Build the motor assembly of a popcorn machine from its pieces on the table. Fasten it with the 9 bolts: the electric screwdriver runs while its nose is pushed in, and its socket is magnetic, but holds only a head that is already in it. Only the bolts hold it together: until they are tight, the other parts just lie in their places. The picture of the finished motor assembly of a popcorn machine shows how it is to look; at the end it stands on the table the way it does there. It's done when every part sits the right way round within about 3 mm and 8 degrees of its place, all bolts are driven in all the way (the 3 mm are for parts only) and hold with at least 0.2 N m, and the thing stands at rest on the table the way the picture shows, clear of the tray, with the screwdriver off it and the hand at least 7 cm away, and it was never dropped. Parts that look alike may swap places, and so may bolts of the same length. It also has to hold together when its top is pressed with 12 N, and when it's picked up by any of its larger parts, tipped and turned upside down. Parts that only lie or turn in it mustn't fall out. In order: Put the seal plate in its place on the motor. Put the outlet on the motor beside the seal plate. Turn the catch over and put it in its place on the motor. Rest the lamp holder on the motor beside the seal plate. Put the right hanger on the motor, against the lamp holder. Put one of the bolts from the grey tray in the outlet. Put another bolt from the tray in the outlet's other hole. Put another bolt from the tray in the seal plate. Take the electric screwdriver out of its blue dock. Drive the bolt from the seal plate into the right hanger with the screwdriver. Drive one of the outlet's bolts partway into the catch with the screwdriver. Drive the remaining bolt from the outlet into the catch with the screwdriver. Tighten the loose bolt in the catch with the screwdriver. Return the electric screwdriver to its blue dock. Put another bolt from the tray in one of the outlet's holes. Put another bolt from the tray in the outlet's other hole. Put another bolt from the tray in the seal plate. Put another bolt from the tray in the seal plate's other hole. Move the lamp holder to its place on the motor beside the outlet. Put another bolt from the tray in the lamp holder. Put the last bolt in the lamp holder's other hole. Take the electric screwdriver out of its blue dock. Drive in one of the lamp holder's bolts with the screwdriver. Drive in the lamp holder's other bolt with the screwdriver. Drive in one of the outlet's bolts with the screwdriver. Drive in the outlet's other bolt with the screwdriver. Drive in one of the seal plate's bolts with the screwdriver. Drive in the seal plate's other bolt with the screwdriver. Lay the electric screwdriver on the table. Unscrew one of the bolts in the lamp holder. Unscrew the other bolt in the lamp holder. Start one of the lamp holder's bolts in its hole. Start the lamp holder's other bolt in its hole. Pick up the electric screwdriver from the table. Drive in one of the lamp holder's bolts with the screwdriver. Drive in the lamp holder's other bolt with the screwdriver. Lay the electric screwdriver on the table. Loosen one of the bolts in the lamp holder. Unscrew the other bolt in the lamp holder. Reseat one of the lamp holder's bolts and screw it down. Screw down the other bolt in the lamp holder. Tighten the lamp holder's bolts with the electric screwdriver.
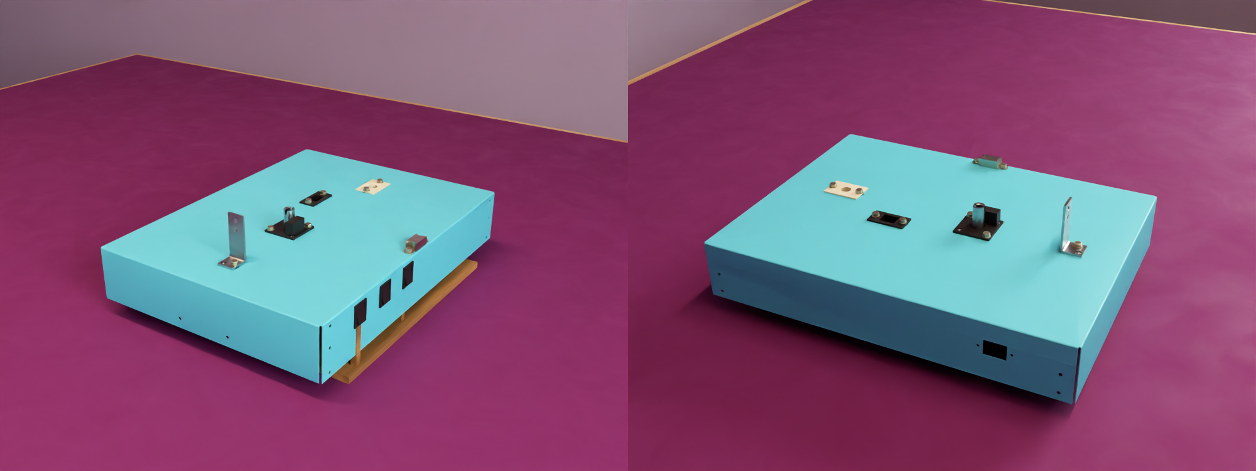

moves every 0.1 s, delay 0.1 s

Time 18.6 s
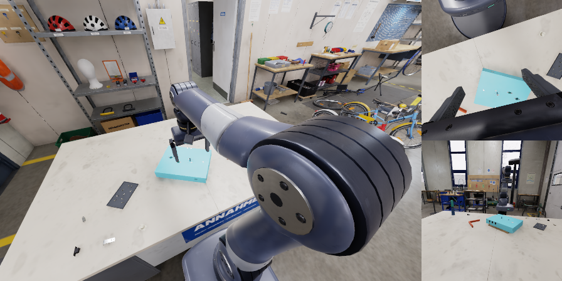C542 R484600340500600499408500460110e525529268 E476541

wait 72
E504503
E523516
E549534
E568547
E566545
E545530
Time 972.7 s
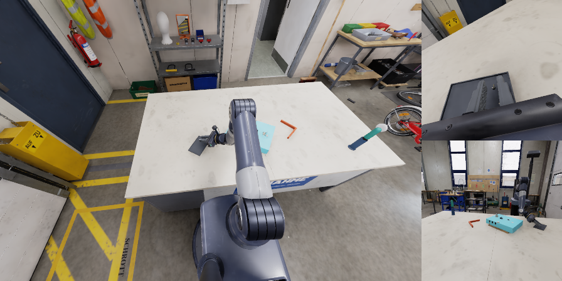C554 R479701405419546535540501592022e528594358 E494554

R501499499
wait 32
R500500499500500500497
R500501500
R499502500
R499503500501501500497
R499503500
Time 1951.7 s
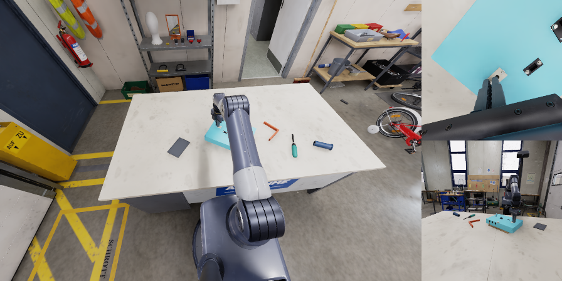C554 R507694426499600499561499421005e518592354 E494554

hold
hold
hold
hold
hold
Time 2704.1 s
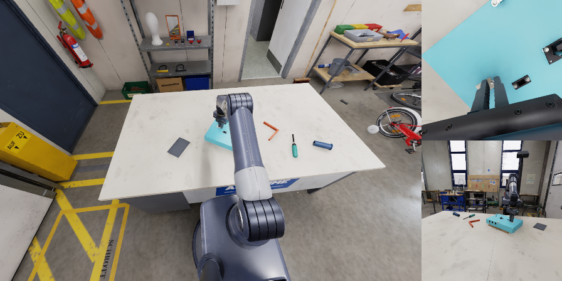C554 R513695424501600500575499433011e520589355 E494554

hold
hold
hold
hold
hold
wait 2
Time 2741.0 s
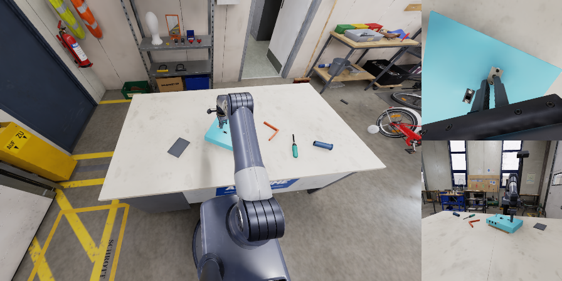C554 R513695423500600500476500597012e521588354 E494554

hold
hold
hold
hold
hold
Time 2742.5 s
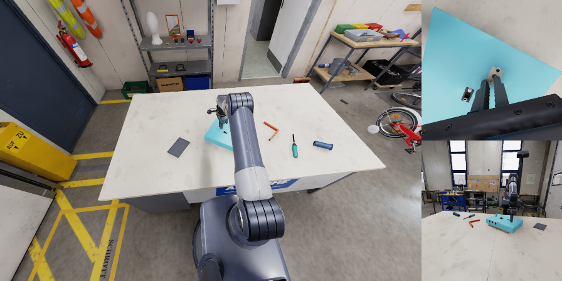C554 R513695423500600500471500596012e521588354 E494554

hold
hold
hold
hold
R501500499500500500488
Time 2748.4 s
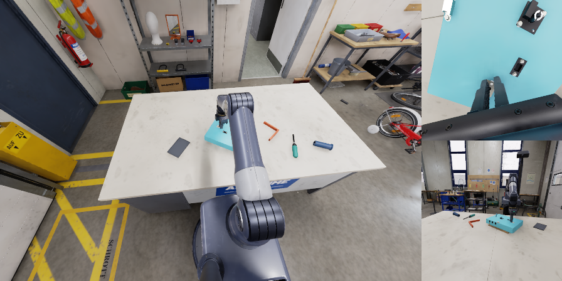C554 R513695423500600499508499400012e521588354 E494554

R501500499500550500500
R502500499499551500500
R502499499499550500500
R501500499500549500500
R500500499500549500500
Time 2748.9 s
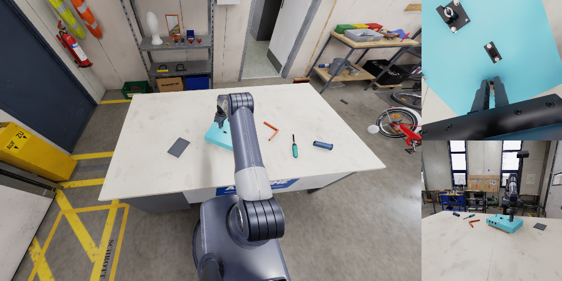C554 R514695423499600499423498436012e521588354 E494554

R500500499500550500500
R500500499500550500500
R500500498500550500500
R501500498500550500500
R501500499500550500500
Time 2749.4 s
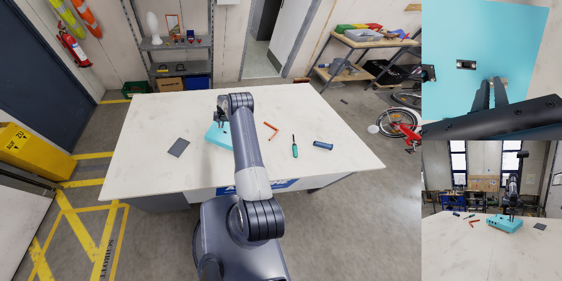C554 R513695423499600500403499525012e521588353 E494554

R501499500500550500500
R501499500500550500500
R501499500500550500500
R501499499500539500500
R501499499500518500500
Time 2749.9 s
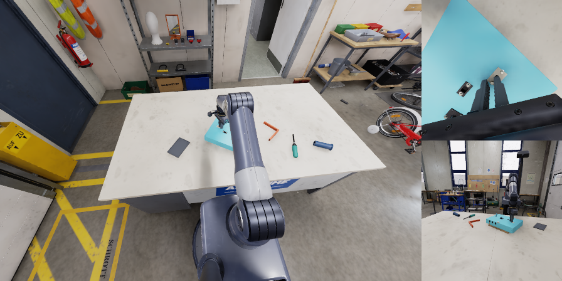C554 R513695423500600500463500593012e521588354 E494554

hold
hold
hold
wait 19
R500499500
hold
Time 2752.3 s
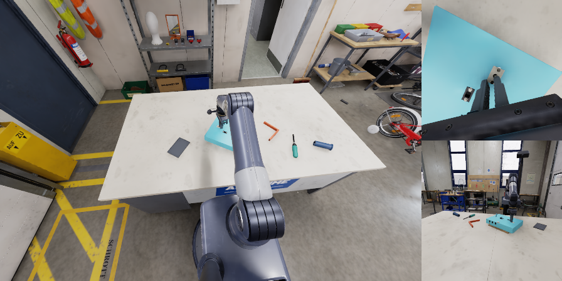C554 R513695423500600500470500596012e521588354 E494554

hold
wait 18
R500499499500501500488
hold
hold
hold
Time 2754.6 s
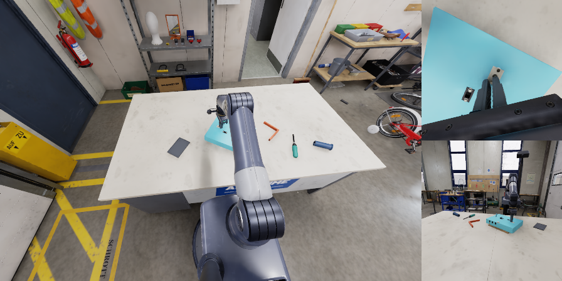C554 R513695423500600500471500596005e521588354 E494554

hold
hold
hold
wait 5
R500500499500495500500
R500500499500476501500
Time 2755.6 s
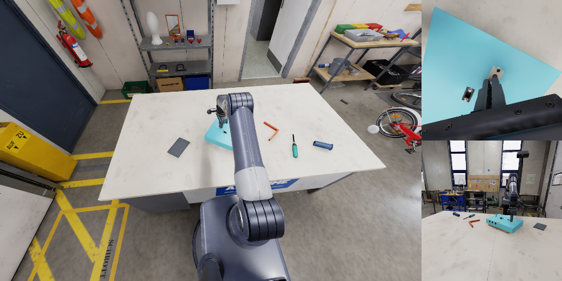C554 R513695423500600500468500595005e521588354 E494554

R500500499500459501500
R500500499500452500500
R500500499500450500500
R500500499500450500500
R500499499500450500500
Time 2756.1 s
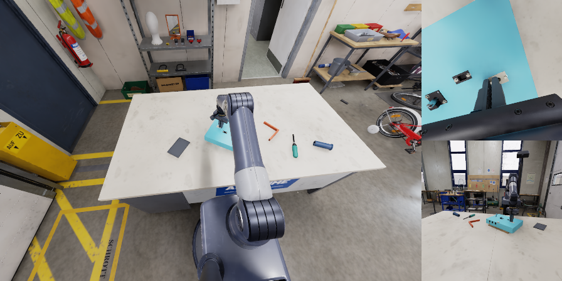C554 R513695423500600500407500536005e521588354 E494554

R500499499500450500500
R500499499500450501500
R500499498500451501500
R500500498500451500500
R500500499500450500500
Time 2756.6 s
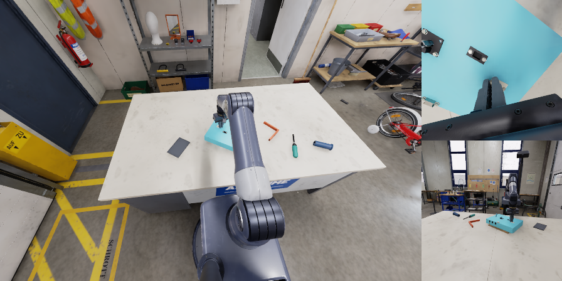C554 R517693421499600499411499454005e525586352 E494554

R500500499500449500500
R501500499500450500500
R501499499500451500500
R501499499500450500500
R501499499500450500500
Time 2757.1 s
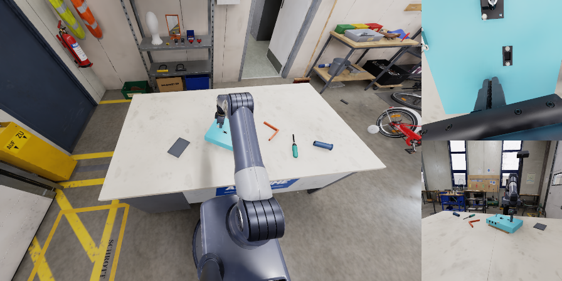C554 R513695423499600499487499401005e521588354 E494554

R501500499500450500500
R501500499500450500500
R501500499500450500500
R501500499501450500500
R502500499501451500500
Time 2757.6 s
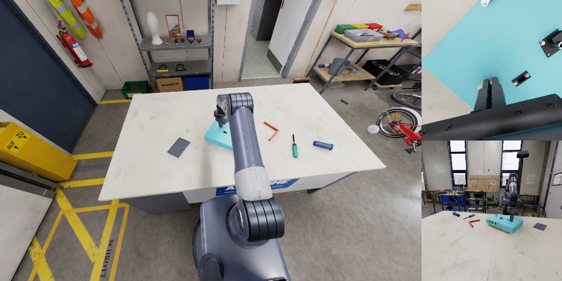C554 R513695423500600499580499440005e521588354 E494554

R502500499500456500500
R502500499500473499500
R501500499500491499500
hold
hold
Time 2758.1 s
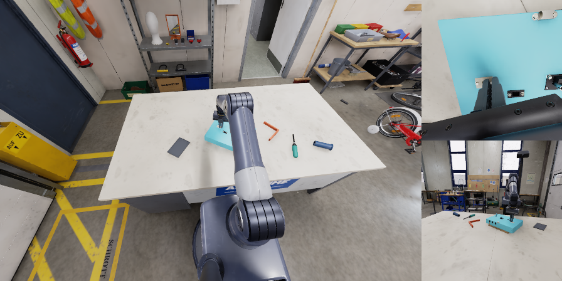C554 R513695423501600499597499478005e521588354 E494554

hold
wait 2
R502500499500500500514
R502500499500500500507
hold
hold
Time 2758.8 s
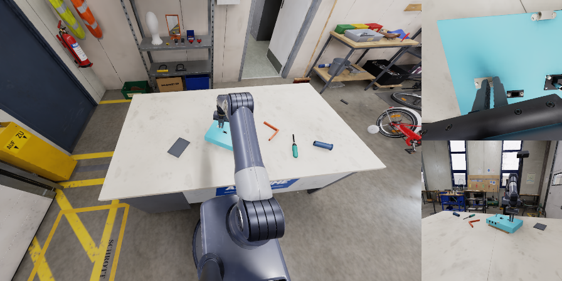C554 R514695423501600499597499478012e521588354 E494554

R500499500500507500500
R500499500500525500500
R500499499500542500500
R500498499501549500500
R500498499501550500500
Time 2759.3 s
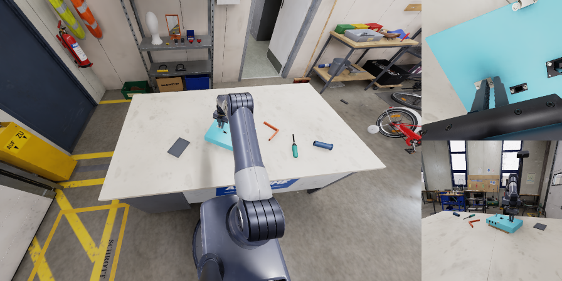C554 R513695423500600498584499445012e521588354 E494554

R500499499500550500500
R500500500500550500500
R500500500500549500500
R500499500500550500500
R501499499500549500500
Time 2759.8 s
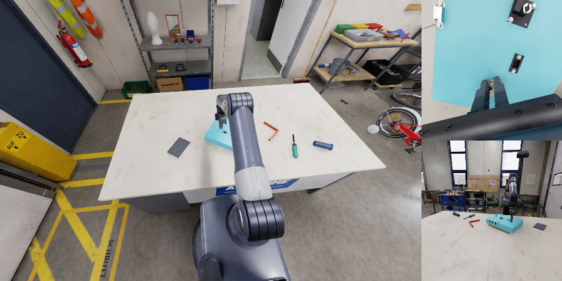C554 R513695423500600499503499400012e521588354 E494554

R501499499500551500500
R501499500500550500500
R500499499500550500500
R500500499500549500500
R500500499500549500500
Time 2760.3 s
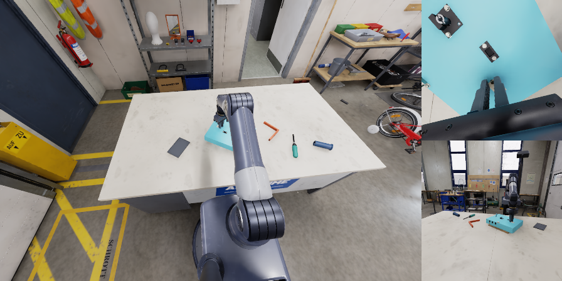C554 R513695423500600499420499439012e521588354 E494554

R500500499500549500500
R500499499501549500500
R500499499501549500500
R500499499500550501500
R501499499500549501500
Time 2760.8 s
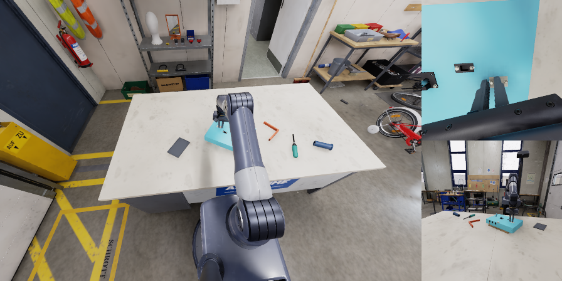C554 R513695423500600500405500530012e521588354 E494554

R501499499500549500500
R501499499500550500500
R500499499500544500500
R500499499500525500500
hold
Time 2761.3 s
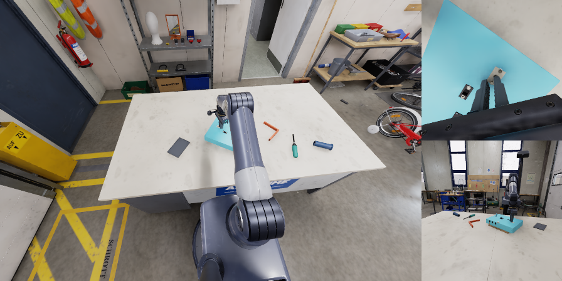C554 R513695423500600500465500594012e521588354 E494554

hold
hold
hold
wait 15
R501499499500500500488
hold
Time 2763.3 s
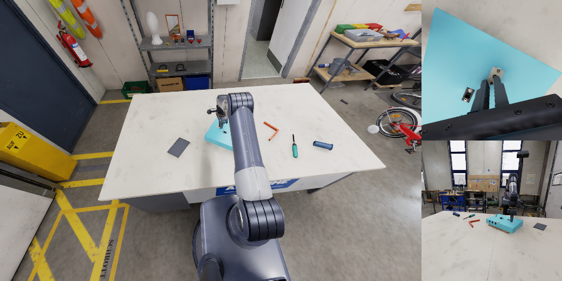C554 R513695423500600500471500596012e521588354 E494554

hold
hold
hold
hold
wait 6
R500500499500494500500
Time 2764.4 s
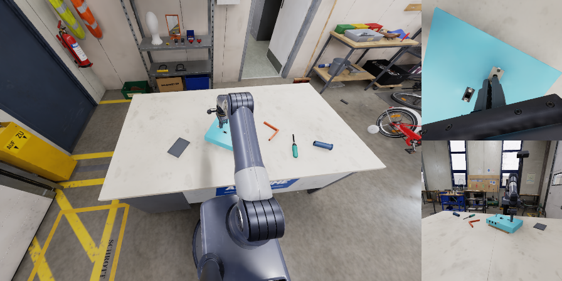C554 R513695423500600500471500596005e521588354 E494554

R500500499500475500500
R500500498500458500500
R500500498500452500500
R500500499500450500500
R500500499500450500500
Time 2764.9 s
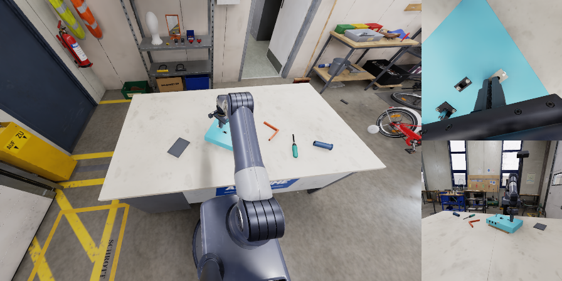C554 R513695423500600500426500567005e521588353 E494554

R500500499500450501500
R501499499500450501500
R501499499500450500500
R501499499500450500500
R500500499500450500500
